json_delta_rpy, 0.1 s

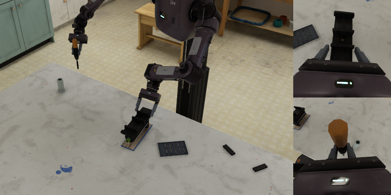R 465 -472 239, 54 54 -64, 71 -71 0, 28. L 387 115 108, 64 28 -71, 41 -91 1, 85. Base. Camera 1302 1258 1332, -50 -62 -61, -78 62 1

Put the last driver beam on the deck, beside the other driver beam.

{"right": {"grip": 0.00}, "left": {"position": {"x": -1.0, "y": -0.6, "z": 4.7}}}
